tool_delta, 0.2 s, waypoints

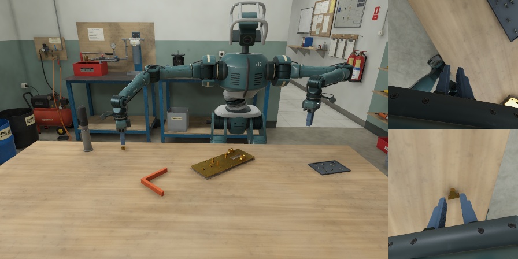R -364 539 1208, 0 100 0, -25 0 97, 27. L 586 446 1230, 0 100 0, -66 0 -75, 14. Base. Camera 1347, 0 37 93, 100 0 0

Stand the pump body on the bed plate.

R504502520501501499500 L500500500 B500500500
